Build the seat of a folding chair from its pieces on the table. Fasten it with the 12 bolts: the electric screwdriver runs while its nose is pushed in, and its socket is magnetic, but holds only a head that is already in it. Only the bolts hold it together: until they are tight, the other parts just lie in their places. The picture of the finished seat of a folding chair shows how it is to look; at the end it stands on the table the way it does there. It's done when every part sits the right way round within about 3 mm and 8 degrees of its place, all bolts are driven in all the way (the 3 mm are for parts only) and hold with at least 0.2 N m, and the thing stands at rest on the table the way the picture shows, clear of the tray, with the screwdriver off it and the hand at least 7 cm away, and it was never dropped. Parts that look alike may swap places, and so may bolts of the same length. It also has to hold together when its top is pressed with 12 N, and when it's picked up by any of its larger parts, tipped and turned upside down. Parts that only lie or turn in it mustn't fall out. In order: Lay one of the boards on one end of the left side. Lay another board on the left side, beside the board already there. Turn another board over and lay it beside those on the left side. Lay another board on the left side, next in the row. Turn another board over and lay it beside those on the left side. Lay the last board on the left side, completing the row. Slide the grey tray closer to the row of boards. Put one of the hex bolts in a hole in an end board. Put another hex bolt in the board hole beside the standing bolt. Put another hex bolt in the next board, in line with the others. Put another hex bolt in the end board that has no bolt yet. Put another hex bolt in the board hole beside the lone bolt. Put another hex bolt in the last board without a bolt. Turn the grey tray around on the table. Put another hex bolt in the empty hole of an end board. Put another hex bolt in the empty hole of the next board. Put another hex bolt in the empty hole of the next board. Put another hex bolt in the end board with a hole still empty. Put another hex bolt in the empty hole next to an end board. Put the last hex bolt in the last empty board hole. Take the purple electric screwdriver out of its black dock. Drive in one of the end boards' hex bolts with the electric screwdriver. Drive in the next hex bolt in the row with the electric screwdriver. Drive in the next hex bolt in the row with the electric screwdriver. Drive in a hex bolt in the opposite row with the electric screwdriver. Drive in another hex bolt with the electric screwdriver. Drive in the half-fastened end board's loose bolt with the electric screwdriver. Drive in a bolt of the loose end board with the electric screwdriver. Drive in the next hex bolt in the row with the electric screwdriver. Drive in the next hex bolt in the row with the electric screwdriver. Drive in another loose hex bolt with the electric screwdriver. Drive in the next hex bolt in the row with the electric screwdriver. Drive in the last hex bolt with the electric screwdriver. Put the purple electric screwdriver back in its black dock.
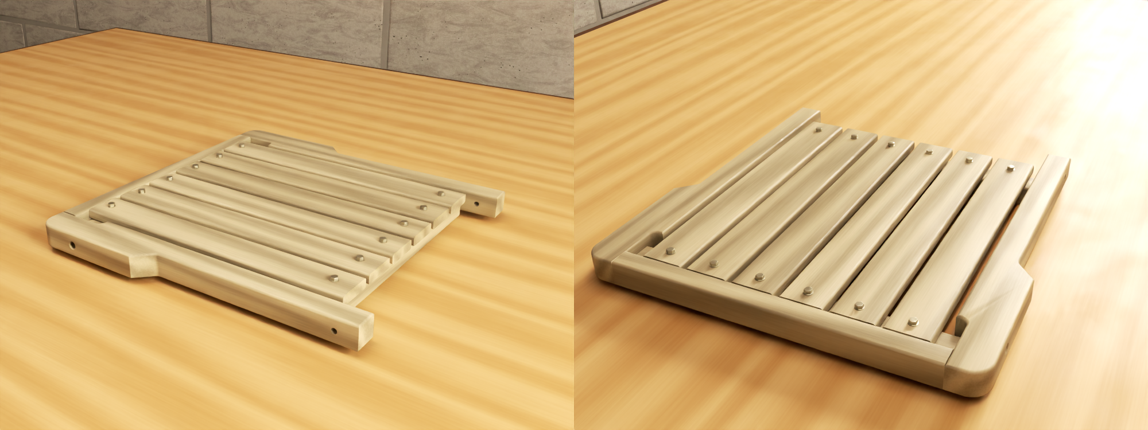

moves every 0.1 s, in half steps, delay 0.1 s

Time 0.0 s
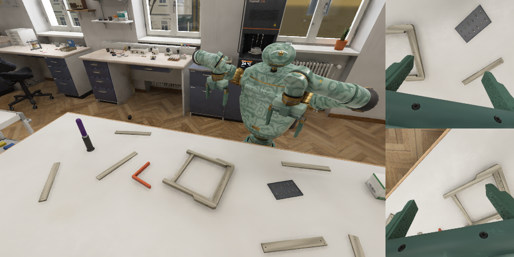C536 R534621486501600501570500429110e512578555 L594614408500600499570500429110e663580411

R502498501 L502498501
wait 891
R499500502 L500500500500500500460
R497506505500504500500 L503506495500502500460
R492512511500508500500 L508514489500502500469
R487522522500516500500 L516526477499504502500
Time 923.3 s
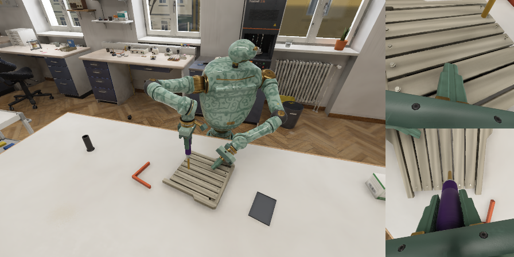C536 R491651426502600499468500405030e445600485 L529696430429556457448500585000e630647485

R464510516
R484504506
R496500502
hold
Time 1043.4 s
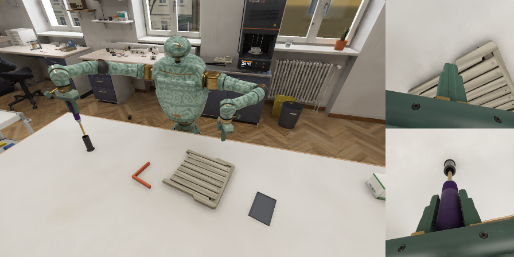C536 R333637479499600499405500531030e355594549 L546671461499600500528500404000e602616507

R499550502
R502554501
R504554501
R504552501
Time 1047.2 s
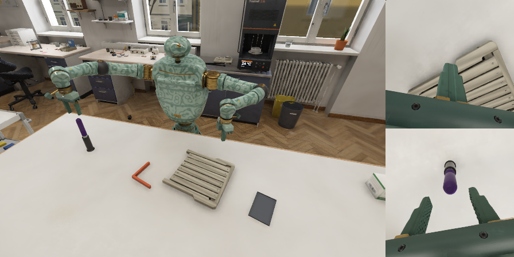C536 R333637479500600498405500531060e356593548 L546671461499600500528500404000e602616507

hold
hold
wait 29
L500500500500500500540
L500500500500500500540
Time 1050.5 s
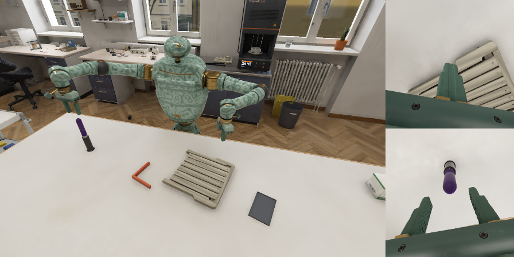C536 R333636479500600498405500532060e356593548 L546671461499600500528500404000e602616507

L500498503500500500540
L500498503500500500521
hold
hold
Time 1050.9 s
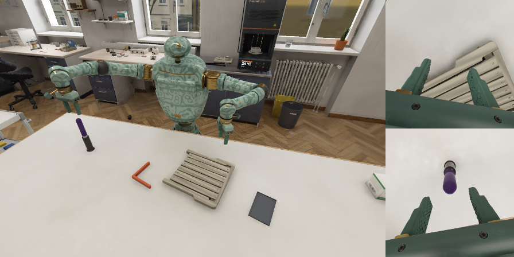C536 R333636479500600498405500532060e356593548 L546671461499600500528500404060e602616507

hold
hold
hold
hold
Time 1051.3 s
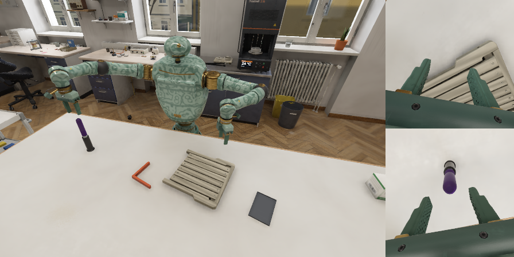C536 R333636479500600498405500532060e356593548 L546671461499600500528500404060e602616507

hold
hold
hold
hold
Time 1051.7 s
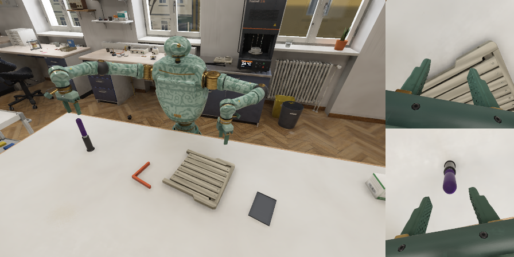C536 R333636479500600498405500532060e356593548 L546671461499600500528500404060e602616507

done
